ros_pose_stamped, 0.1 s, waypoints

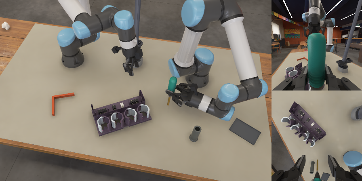R 337 60 1095, 7 16 -98, -97 24 -3, 58. L 386 260 1037, -31 -95 -1, -95 31 0, 36. Camera 1122 219 2011, -58 -11 -81, -19 98 0
right_pose: {position: {x: 0.3375, y: 0.0596, z: 1.0947}, orientation: {x: -0.615, y: 0.783, z: 0.044, w: 0.077}}
right_gripper: {position: 0.0578}
left_pose: {position: {x: 0.3863, y: 0.2596, z: 1.0365}, orientation: {x: 0.417, y: -0.577, z: 0.413, w: 0.569}}
left_gripper: {position: 0.0357}

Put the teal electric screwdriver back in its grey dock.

right_pose: {position: {x: 0.3353, y: 0.0332, z: 1.0831}, orientation: {x: -0.603, y: 0.791, z: 0.045, w: 0.088}}
left_pose: {position: {x: 0.3966, y: 0.2773, z: 1.0380}, orientation: {x: 0.397, y: -0.584, z: 0.398, w: 0.586}}
left_gripper: {position: 0.0002}
